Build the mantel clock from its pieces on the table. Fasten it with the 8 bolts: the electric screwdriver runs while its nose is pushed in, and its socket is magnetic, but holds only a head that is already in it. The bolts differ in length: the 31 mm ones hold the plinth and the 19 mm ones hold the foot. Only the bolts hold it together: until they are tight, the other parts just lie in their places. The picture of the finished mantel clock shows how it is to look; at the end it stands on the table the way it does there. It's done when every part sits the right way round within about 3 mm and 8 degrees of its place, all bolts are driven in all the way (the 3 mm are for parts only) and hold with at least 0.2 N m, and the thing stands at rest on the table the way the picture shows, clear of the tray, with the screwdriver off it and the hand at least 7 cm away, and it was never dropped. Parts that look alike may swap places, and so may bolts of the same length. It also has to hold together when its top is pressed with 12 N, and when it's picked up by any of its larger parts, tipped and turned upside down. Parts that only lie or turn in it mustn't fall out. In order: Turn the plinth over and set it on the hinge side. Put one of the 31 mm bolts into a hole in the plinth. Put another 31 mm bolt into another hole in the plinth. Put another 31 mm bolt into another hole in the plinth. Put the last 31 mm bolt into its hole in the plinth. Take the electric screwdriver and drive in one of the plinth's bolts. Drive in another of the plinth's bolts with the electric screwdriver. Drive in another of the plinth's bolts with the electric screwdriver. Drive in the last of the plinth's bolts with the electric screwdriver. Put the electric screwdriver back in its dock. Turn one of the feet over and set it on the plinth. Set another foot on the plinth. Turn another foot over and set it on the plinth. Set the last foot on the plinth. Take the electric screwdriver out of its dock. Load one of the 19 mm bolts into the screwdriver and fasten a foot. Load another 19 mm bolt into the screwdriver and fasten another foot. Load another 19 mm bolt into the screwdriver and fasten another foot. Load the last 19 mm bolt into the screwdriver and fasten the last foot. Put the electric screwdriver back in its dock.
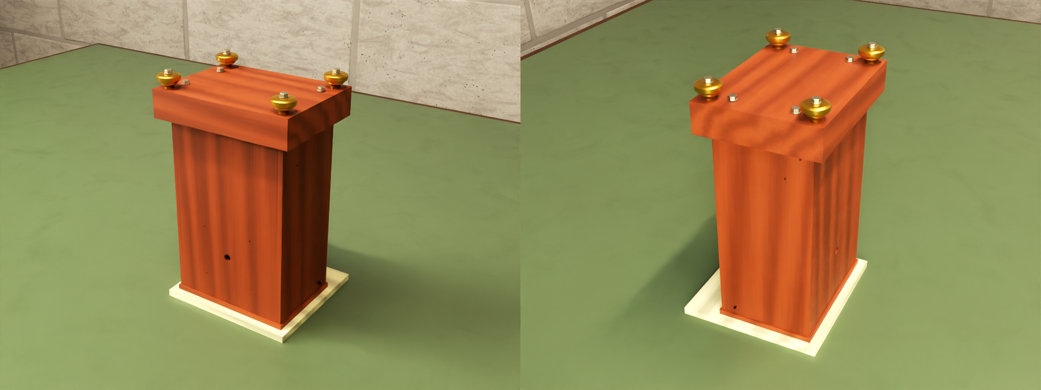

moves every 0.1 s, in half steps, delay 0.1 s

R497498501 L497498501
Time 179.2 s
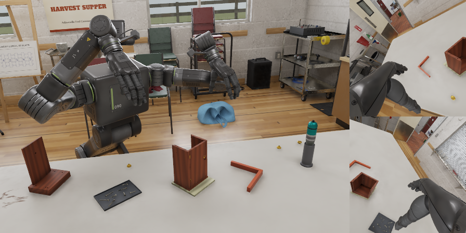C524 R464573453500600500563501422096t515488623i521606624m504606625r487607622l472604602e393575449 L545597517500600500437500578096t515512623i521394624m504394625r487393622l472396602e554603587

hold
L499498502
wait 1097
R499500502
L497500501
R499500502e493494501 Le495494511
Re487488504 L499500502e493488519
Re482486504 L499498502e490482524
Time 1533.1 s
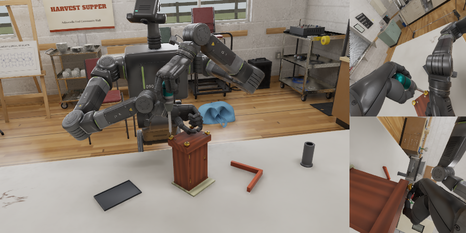C524 R517618471558550436574501568000t517537606i518557608m506543574r490540566l479539560e400615495 L492580464496600499580504560027t515473624i523432625m507430625r490457556l479458551e569580507

hold
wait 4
L501492503
hold
L498492504
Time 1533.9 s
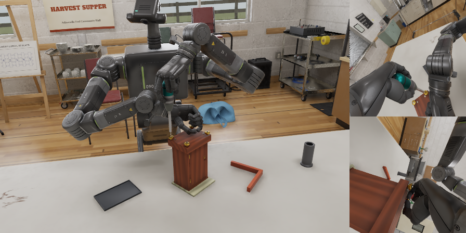C524 R517618471558550436574501568000t517537606i518557608m506543574r490540566l479539560e400615495 L492580464496600499580504560027t515473624i523432625m507430625r490457556l479458551e569579507

L499496506
L499496506
hold
L500496504
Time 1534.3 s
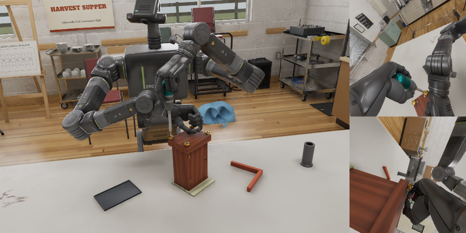C524 R517618471558550436574501568000t517537606i518557608m506543574r490540566l479539560e400615495 L492580464496600499580504560027t515473624i523432625m507430625r490457556l479458551e569579507

hold
hold
hold
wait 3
Li500504499
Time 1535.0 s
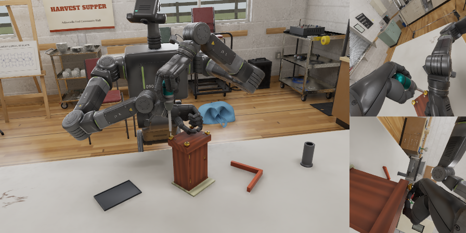C524 R517618471558550436574501568000t517537606i518557608m506543574r490540566l479539560e400615495 L492580464496600499580504560027t515473624i523432625m507430625r490457556l479458551e569580507

hold
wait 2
Lt501485496
hold
hold
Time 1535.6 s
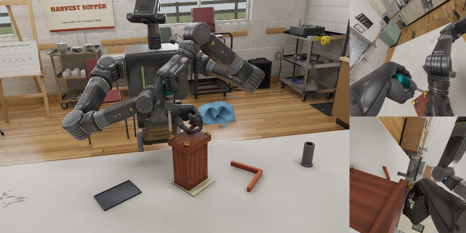C524 R517618471558550436574501568000t517537606i518557608m506543574r490540566l479539560e400615495 L492580464496600499580504560027t515473624i524432625m507430625r490457556l479458551e569580507

hold
hold
hold
hold
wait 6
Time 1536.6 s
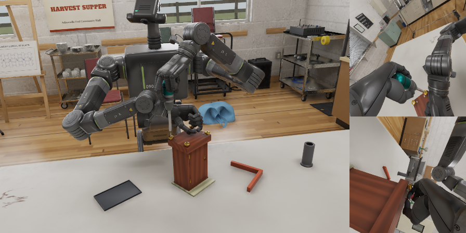C524 R517618471558550436574501568000t517537606i518557608m506543574r490540566l479539560e400615495 L492580464496600499580504560027t516473624i524432625m507430625r490457556l479458551e569580507

hold
hold
hold
hold
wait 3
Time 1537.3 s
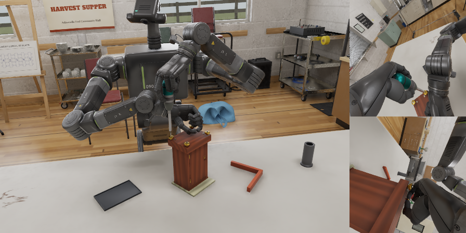C524 R517618471558550436574501568000t517537606i518557608m506543574r490540566l479539560e400615495 L492580464496600499580504560027t516473624i524432625m507430625r490457556l479458551e569580507

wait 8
L499498502
L499500502
hold
L501498503
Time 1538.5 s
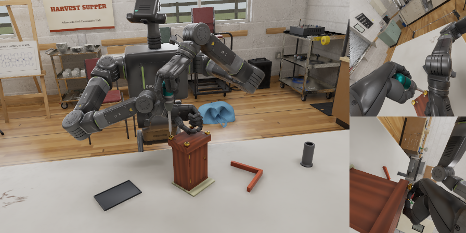C524 R517618471558550436574501568000t517537606i518557608m506543574r490540566l479539560e400615495 L492580464496600499580504560027t516473624i524432625m507430625r490457556l479458551e569580507

L501498503
Li499505499
L498498504
L498500504
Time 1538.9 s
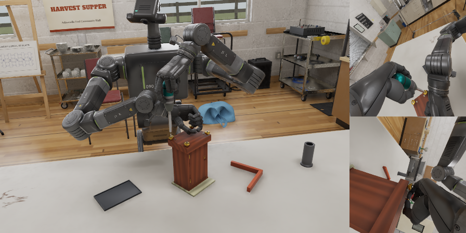C524 R517618471558550436574501568000t517537606i518557608m506543574r490540566l479539560e400615495 L492580464496600499580504560027t516473624i524432625m507430625r490457556l479458551e569580507

L499504502
L501502503
L502500505
L501500507
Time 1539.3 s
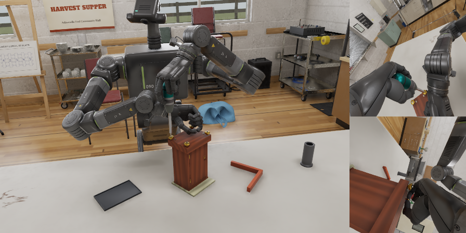C524 R517618471558550436574501568000t517537606i518557608m506543574r490540566l479539560e400615495 L492582464496600499580504560027t516473624i523432625m507430625r490457556l479458551e569581507

L499500506
L500500504
L499500502
L499500502
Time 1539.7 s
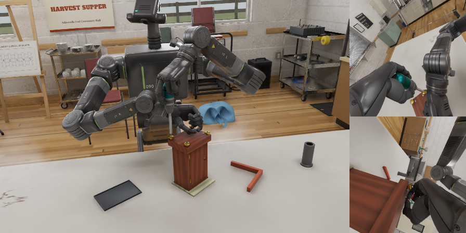C524 R517618471558550436574501568000t517537606i518557608m506543574r490540566l479539560e400615495 L492583465496600499580504560027t516473624i523432625m507430625r490457556l479458551e570582508

L499500502
hold
L498498504
L498498504
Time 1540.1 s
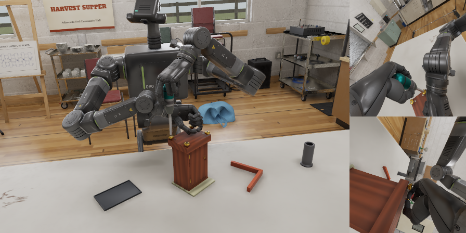C524 R517618471558550436574501568000t517537606i518557608m506543574r490540566l479539560e400615495 L492583465496600499580504560027t516473624i523432625m507430625r490457556l479458551e570582508

hold
L501500503
hold
L499496502
L499496502
Lt501484496
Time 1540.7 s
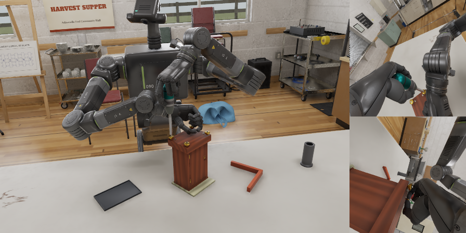C524 R517618471558550436574501568000t517537606i518557608m506543574r490540566l479539560e400615495 L492583465496600499580504560027t516473624i523432625m507430625r490457556l479458551e570582508

hold
hold
hold
hold
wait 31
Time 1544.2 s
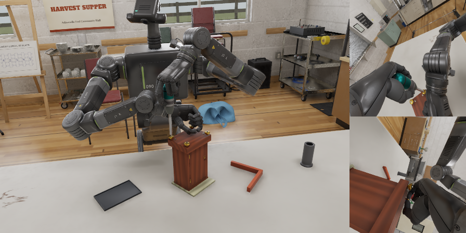C524 R517618471558550436574501568000t517537606i518557608m506543574r490540566l479539560e400615495 L492583465496600499580504560027t516473624i523432625m507430625r490457556l479458551e570582508

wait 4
L499496502
L499494502
L501492503
L500490504
hold
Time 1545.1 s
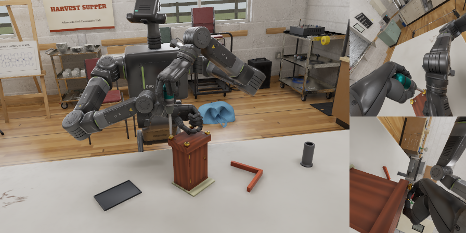C524 R517618471558550436574501568000t517537606i518557608m506543574r490540566l479539560e400615495 L493583465496600499580504560027t516473624i523432625m507430625r490457556l479458551e570582508

L500496504
hold
L499500502
hold
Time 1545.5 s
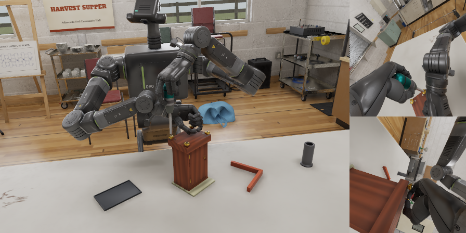C524 R517618471558550436574501568000t517537606i518557608m506543574r490540566l479539560e400615495 L493583465496600499580504560027t516473624i523432625m507430625r490457556l479458551e570582508

L497500501
hold
L499498502
L501498503
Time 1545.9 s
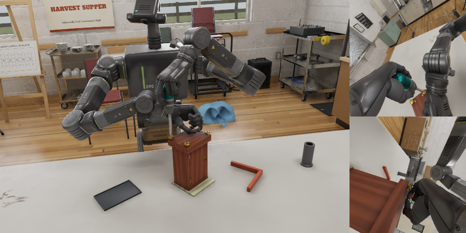C524 R517618471558550436574501568000t517537606i518557608m506543574r490540566l479539560e400615495 L492583465496600499580504560027t516473624i523432625m507430625r490457556l479458551e570582508

L501500503m500508498
hold
L499496502
Lm500509497
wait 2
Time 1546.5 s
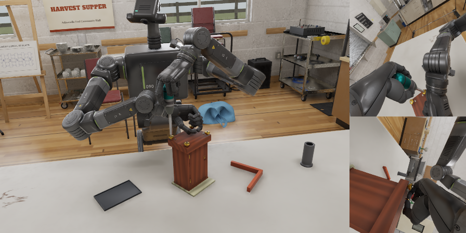C524 R517618471558550436574501568000t517537606i518557608m506543574r490540566l479539560e400615495 L492583465496600499580504560027t516473624i524432625m507429626r490457556l479458551e570582508

hold
Lm499509497
hold
hold
hold
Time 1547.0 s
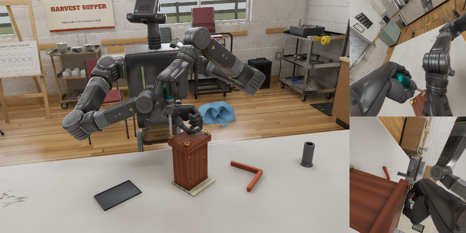C524 R517618471558550436574501568000t517537606i518557608m506543574r490540566l479539560e400615495 L492583465496600499580504560027t516473624i523431625m506429626r490457556l479458551e570582508

hold
hold
hold
hold
hold
hold
hold
hold
Lt500485496
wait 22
Lt501479493i499508498m500512496
L501498503t501473489i498511496m500515494
Lt502472489i498512497m500516494
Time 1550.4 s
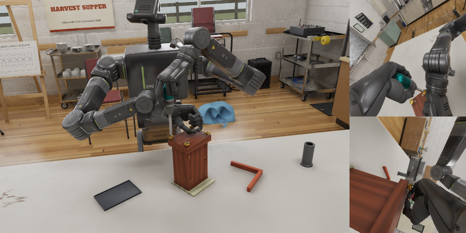C524 R517618471558550436574501568000t517537606i518557608m506543574r490540566l479539560e400615495 L492583465496600499580504560027t516472624i523432625m506430626r490457556l479458551e570582508

Lt502471489i498513497m499518494
L498500504
hold
L499502502i499513496
